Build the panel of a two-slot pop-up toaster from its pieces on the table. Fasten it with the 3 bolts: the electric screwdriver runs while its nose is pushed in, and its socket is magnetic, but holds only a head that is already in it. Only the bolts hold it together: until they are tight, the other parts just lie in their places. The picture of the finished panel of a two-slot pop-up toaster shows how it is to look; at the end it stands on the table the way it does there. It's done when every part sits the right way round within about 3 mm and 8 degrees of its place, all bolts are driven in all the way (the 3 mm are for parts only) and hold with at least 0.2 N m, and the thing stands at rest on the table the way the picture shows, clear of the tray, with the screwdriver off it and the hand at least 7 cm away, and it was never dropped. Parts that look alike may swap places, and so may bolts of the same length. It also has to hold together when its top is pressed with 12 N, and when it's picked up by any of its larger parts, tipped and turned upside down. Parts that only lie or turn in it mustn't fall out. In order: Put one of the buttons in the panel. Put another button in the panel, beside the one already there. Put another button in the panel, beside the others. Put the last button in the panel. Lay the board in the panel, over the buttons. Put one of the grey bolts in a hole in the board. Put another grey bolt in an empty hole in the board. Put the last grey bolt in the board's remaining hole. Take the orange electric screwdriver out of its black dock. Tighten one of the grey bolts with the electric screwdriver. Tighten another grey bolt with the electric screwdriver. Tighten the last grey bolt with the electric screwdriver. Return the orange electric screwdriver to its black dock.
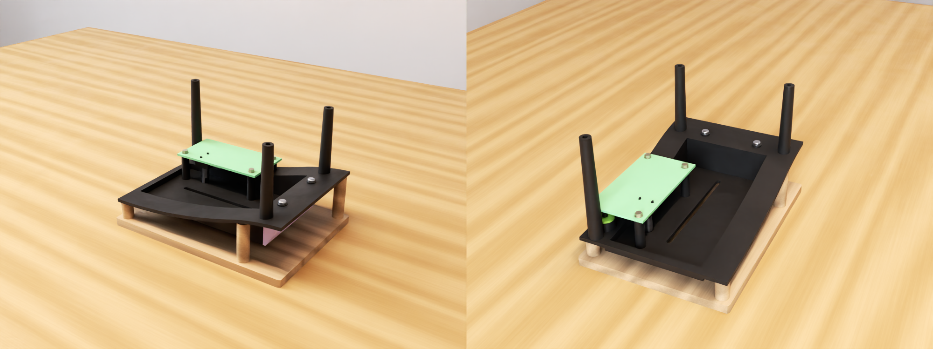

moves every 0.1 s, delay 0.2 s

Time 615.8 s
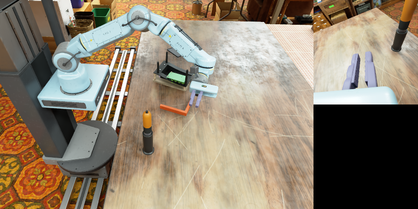C544 R532643398468529410406500533012e483596481

R490494497507511497500
R485492495511518495500
R482490493513522492500
R480488492514525490500
R479486492514526489500
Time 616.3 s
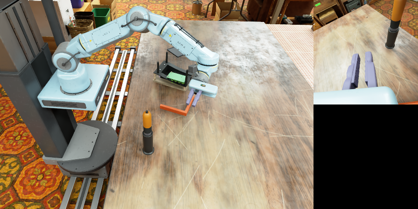C544 R527640396453542422414500552012e482596472

R479486492513526487500
R478487493511526486500
R477487493509527485500
R477487492508527484500
R476486491507527484500
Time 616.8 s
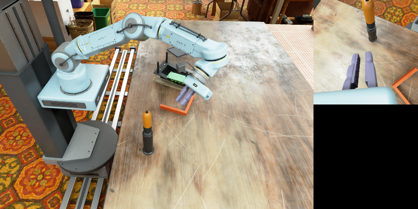C544 R516633392439569462448500585012e478595455

R476485492505526483500
R478485492503526483500
R477485493501526482500
R477488493500527482500
R476489493498526483500
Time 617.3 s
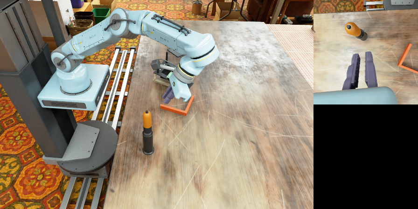C544 R504625388455589497495500600012e466582445

R477490491496525483534
R482502494496519487500
R490518497498511493500
R498525499499504498500
R499519499e505503504
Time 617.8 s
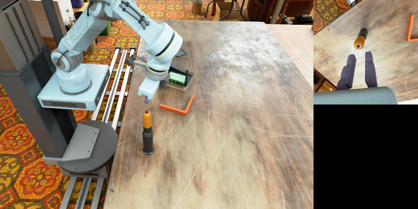C544 R492623384483598507537500593035e455569448

R499509500
R501504500500500500500
hold
R500500500
hold
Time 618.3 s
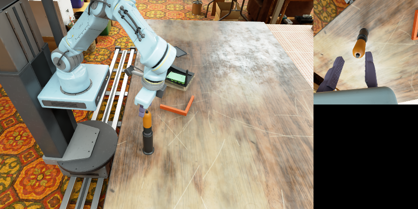C544 R492630384485599507539500592046e456570449

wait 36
R500502500
R500506500
R500511499
R500517499
R500521499
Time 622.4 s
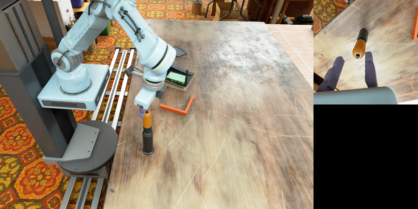C544 R492632384485599507539500592046e457570448

R500522499
R500521499
R500520500
R500517500
R500511500
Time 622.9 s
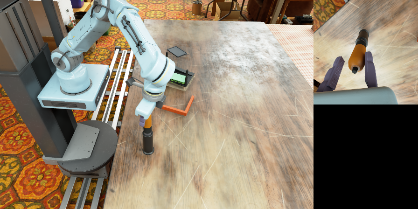C544 R492643383484599507539500592046e459573448

R499506500500500500474
R500503500
hold
hold
hold
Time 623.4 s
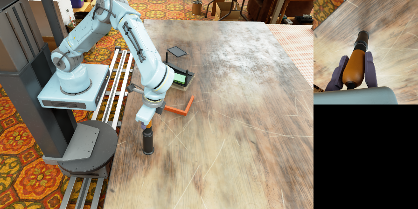C544 R492648383484599507539500592030e460574447

hold
hold
hold
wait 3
Re483491486
hold
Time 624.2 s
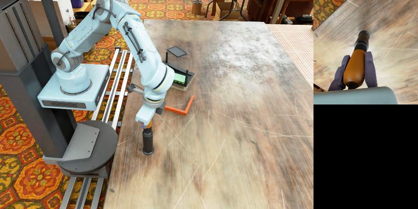C544 R492648383484599506539501592030e460574447

hold
hold
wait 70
R501499501
R500495502
R500488502
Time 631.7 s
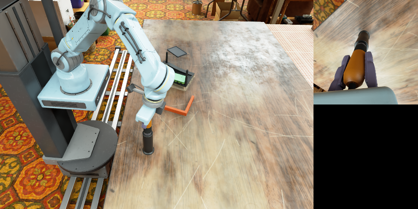C544 R492648383484599506539501592030e456572444

R500476502
R499466500
R499460500
R499458501
R500460501
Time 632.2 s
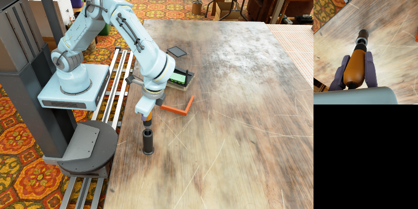C544 R492634384485599507539500592030e452568445

R502463502
R506473515500508500500
R510483531500517500500
R512491544500522500500
R512495549500525500500
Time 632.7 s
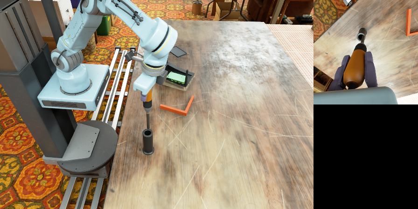C544 R494618391486599509550500587030e450564449

R512497550500526500500
R512498550500526500500e497490534
R513497552500526500500
R514496553500526500500
R514496551501526501500
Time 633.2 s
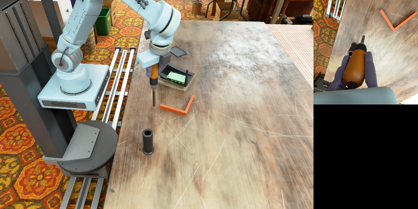C544 R501616418492599514585500553030e447558468

R514498550501526501500
R514501549500526500500
R515502551500526500500
R514503551500526500500
R512505549500526500500e494498532
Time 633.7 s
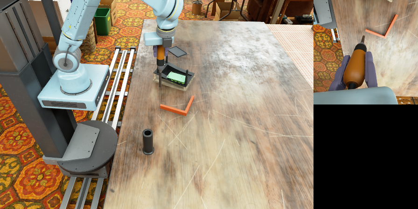C544 R508616446499598517600500506030e442554484

R510504548500526500500
R511505548500525501500
R510508547501524500500
R510512544501523500500
R507519529500516500500
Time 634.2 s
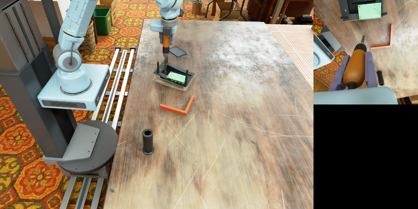C544 R514619473507598516591500460030e439554500

R505526515500507500500
R502523505500502500500
R500515502
R499507501
hold
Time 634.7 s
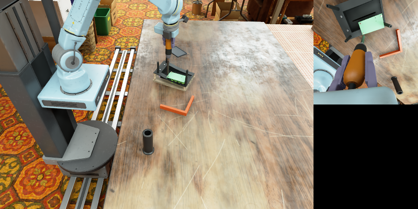C544 R517630482509598515584500446030e441557508

R500499500
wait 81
R500500501
R501502502
R502503503
R503503503
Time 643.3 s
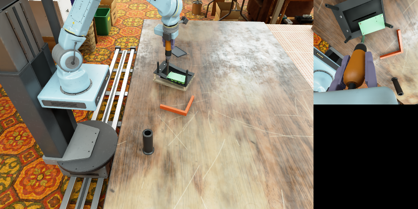C544 R517631482509598515584500446030e441558508

R502502503
R501503502
R501503502
R501503501
R500502500
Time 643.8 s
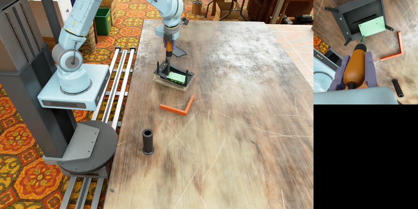C544 R518633483509598515584500446030e443559509

R499502500
R500502500
R500499500
hold
hold
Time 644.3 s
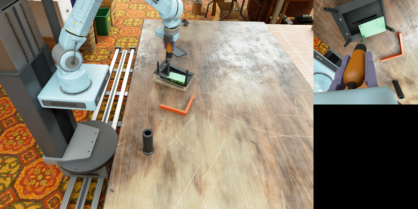C544 R518635484509598515584500446030e443559509

hold
hold
hold
hold
hold
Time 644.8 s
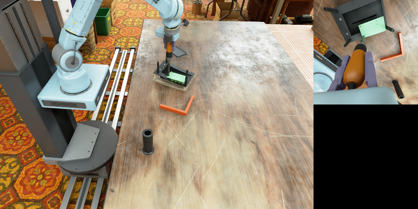C544 R518634484509598515584500446030e443559509

hold
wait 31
R500500500
hold
hold
hold
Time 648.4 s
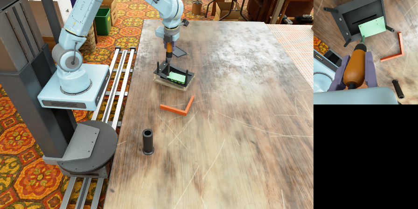C544 R518634484509598515584500446030e443559509

hold
hold
hold
hold
hold
